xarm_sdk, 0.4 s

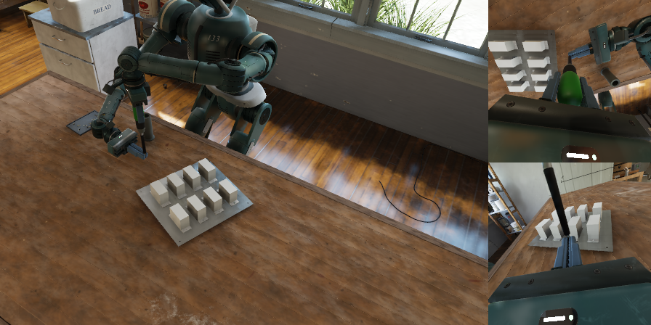R 514 80 90, -16 98 -15, 99 17 0, 2. L 511 90 273, 0 0 -100, -42 -91 0, 35. Base. Camera 1138 1023 1091, -58 -44 -68, -65 76 5
right.set_servo_cartesian([513.7, 79.6, 90.2, 179.6, -81.6, 100.0])
right.set_gripper_position(13)
left.set_servo_cartesian([511.2, 89.7, 272.9, -180.0, 0.2, -24.6])
left.set_gripper_position(268)
base.move(0.0, 0.0, 0.0)

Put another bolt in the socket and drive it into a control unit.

right.set_servo_cartesian([513.7, 79.6, 91.2, 179.5, -81.7, 100.1])
right.set_gripper_position(1)
left.set_servo_cartesian([511.2, 89.8, 264.2, -180.0, 0.1, -24.6])
left.set_gripper_position(2)
base.move(0.0, 0.1, 0.0)
